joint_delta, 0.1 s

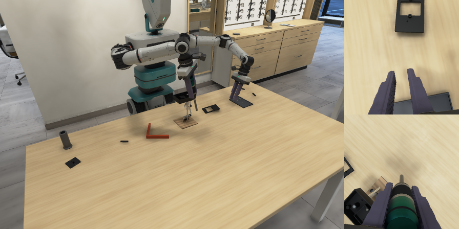R joints 100 22 -82 69 -77 93 21, 553 -69 281, 3 23 -97, 49 -85 -19, 34. L joints 79 70 -91 88 -74 75 -84, 451 369 75, -3 -33 -94, -99 14 -2, 23. Torso joints 339. Base. Camera 1342 -708 784, -71 46 -53, 56 83 -3

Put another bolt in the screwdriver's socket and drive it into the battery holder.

R501500500500501501501466 L507495484492395510517491 B500500500
